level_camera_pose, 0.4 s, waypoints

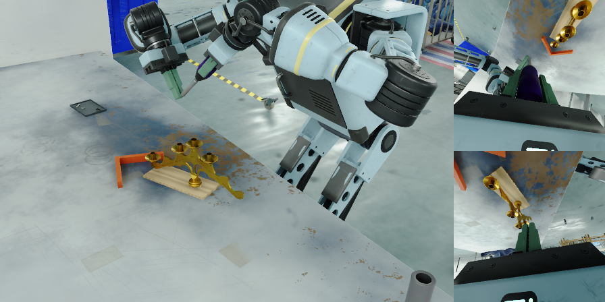R -120 479 1175, 39 81 -43, 74 0 67, 2. L -37 372 1079, -47 70 54, -53 27 -81, 36. Base. Camera 1442, 0 48 88, 100 -1 0
R470620544539581457574500567002 L491593520453570554447527419036 B500500500

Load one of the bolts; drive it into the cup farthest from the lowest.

R470619543539581457574500567000 L491593520453570554447527419000
